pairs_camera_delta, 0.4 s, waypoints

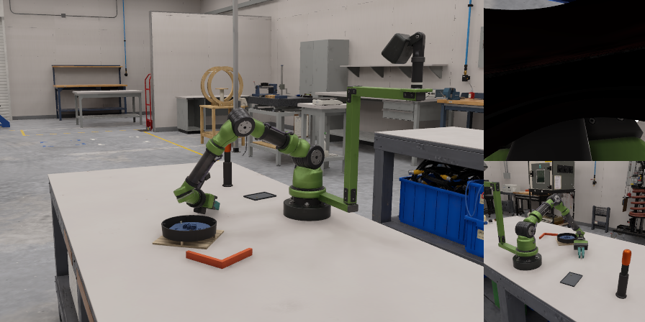R -102 166 1916, 42 26 87, -89 -8 45, 12. Camera 513, 0 -98 -17

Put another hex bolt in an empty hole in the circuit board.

position x=+0 y=+0 z=+0 rotation rx=-0.2 ry=-0.5 rz=-0.4 grip=-12
